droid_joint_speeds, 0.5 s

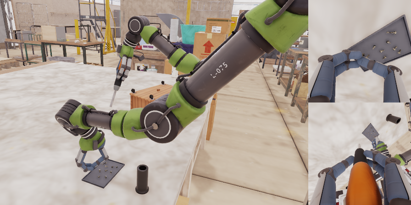R joints -10 41 83 -3 -94 -129, 705 -52 320, -3 46 -89, -82 49 29, 20, tips 0 -19 144, 12 17 145, -12 18 145. L joints 3 32 52 29 -104 60, 620 213 37, 2 9 -100, -49 -87 -8, 0, tips 0 4 128, 12 -4 130, -12 -5 130. Torso joints 657. Base. Camera 85 676 565, 48 -80 -35, -85 -53 4

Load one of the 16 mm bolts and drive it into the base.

[0.00, 0.00, -0.01, 0.00, 0.00, 0.00, 0.96, 0.000, 0.000, 0.000, 0.000, 0.000, 0.000, 0.000, 0.000, 0.000, 0.05, -0.31, 0.21, 1.23, 0.69, -0.42, 1.00, 0.000, 0.000, 0.000, 0.000, 0.000, 0.000, 0.000, 0.000, 0.000, 0.000, 0.000, 0.000, 0.000]
